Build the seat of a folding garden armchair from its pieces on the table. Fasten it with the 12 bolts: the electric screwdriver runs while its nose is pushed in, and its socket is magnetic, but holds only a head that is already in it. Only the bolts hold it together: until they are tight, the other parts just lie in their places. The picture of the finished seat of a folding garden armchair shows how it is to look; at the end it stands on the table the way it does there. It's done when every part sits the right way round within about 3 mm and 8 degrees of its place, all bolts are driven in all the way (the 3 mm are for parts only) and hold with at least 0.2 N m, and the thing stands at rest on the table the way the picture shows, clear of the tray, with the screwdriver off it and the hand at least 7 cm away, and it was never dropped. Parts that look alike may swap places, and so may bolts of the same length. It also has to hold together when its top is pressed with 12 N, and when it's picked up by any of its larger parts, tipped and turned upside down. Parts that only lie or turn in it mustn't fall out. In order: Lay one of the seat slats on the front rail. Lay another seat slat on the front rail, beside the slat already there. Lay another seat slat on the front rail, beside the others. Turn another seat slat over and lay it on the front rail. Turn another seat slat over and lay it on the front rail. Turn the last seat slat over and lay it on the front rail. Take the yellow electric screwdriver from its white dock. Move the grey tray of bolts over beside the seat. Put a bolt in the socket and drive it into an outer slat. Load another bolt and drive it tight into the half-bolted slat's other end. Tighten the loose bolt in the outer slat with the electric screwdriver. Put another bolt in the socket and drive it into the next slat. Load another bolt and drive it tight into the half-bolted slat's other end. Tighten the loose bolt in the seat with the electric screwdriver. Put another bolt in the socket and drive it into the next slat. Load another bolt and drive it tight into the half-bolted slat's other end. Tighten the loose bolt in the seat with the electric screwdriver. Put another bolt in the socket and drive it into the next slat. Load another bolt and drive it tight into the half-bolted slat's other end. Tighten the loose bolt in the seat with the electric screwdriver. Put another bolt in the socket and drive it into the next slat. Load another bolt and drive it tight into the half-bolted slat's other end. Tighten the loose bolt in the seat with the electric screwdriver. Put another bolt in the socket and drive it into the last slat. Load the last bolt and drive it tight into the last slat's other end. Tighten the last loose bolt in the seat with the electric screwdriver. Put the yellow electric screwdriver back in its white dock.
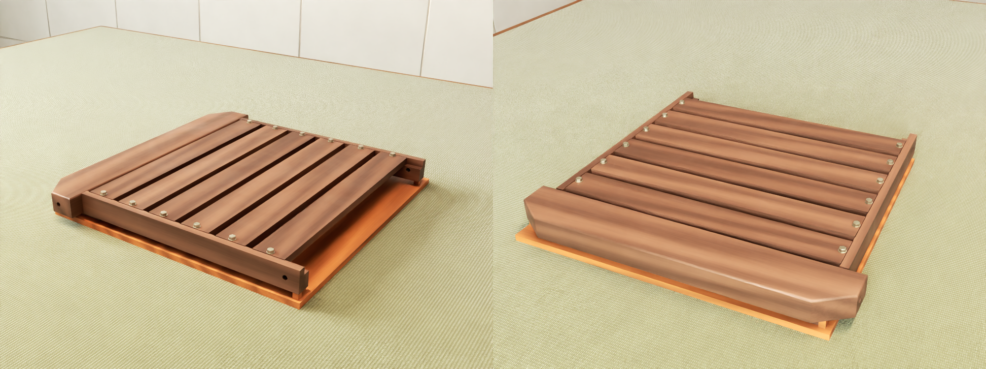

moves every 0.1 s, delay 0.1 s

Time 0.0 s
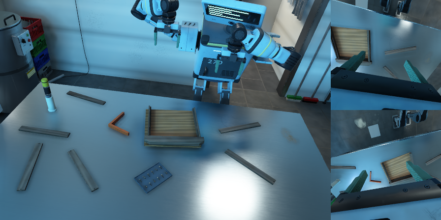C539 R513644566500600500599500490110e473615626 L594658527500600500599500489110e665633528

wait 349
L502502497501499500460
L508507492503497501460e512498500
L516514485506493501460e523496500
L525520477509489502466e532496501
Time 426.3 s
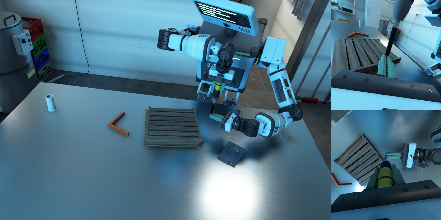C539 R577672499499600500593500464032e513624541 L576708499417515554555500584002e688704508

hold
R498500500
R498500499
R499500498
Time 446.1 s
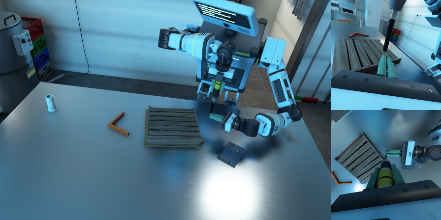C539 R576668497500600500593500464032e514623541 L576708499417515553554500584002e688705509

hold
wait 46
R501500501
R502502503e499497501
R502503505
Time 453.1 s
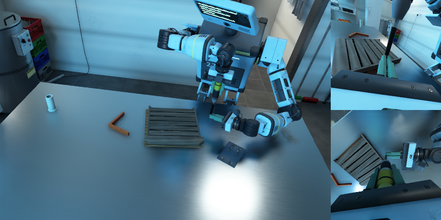C539 R577672498500600501593500464032e513624541 L576708499417515553554500584002e688704509

R500505500
hold
hold
R500501500
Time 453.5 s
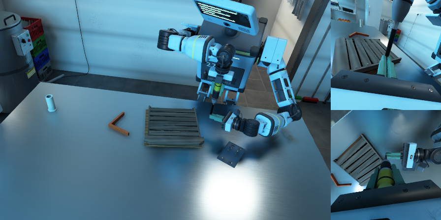C539 R577672499500600501593500464032e513624541 L576708499417516553554500584001e688704509

R500498500
R500498500
hold
hold
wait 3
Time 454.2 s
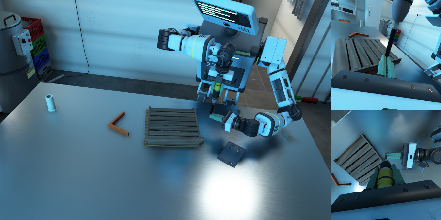C539 R577672499500600501593500464032e513624541 L576708499417515553554500584001e688704509

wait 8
L500500500500500500514
L500500500500500500510
hold
hold
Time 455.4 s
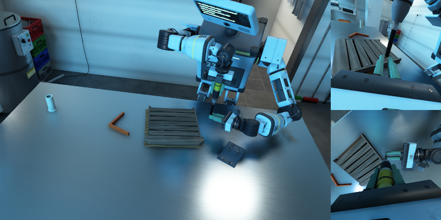C539 R577672498500600501593500464032e513624541 L576707499417515553554500584011e688704509

hold
R500498500
R500495500
R500489500
R496485500
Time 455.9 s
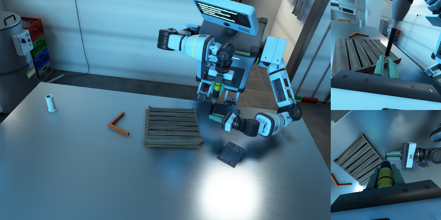C539 R577669498500600501593500464032e513623541 L576708499417515553554500584011e688704509

R484487498
R470493496e481497511 L502500499
R459500494 L508499494
R452505494 L515499488498500497500
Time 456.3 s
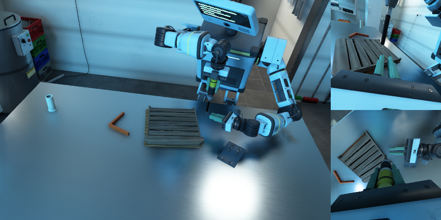C539 R565667497500600500593500464032e506623545 L578708498417515553554500584011e689705509

R449507493 L520502481494501491500e512480489
R448509493 L522510474488501483500
R448508493 L524517467482501474500
R448508493e476508517 L527522461478501466500
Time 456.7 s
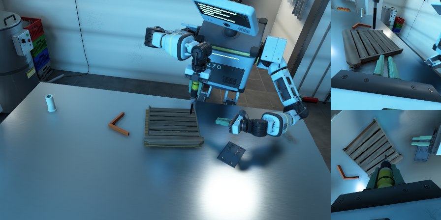C539 R543671494500600501593500464032e494627552 L587711488424543549555501583011e693694502

R449507493 L530522456475501463500
R449508493 L534522453474501461500
R449510493 L537522453474501461500
R449508492e486506513 L536518455475501463500
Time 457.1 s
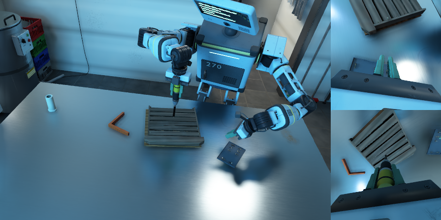C539 R521675492501600501593500464032e485631559 L600721468462589525557502582011e688678493

R450507493 L532515462479501468500e481480486
R454507494e491505510 L525513471484501475500
R460510495 L516516484490501484500
R471505495 L506510491495501493500
